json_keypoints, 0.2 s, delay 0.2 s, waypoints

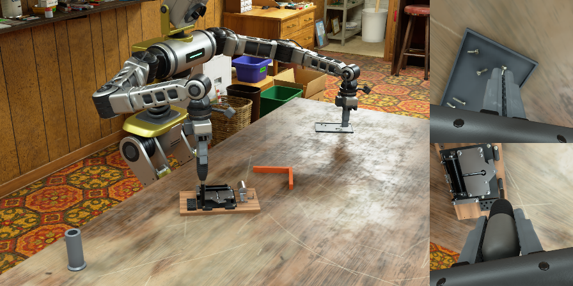R 427 -441 184, 2 2 -100, 66 -75 0, 32. L 540 409 27, -2 -2 -100, 63 -78 0, 2. Base. Camera 1278 -1694 853, -50 78 -38, 84 53 -2
{"right": {"points": [424.8, -443.2, 303.8, 409.7, -421.3, 183.9, 444.4, -460.3, 183.7]}, "left": {"points": [543.0, 412.2, 146.6, 547.0, 400.8, 26.7, 533.3, 417.9, 26.6]}, "base": [0.0, 0.0, 0.000]}

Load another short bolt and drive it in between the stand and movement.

{"right": {"points": [423.9, -441.4, 316.8, 419.6, -431.5, 196.8, 432.9, -446.4, 196.8]}, "left": {"points": [540.6, 397.7, 158.6, 543.8, 387.8, 38.6, 531.1, 403.3, 38.7]}, "base": [0.0, -0.1, -0.001]}
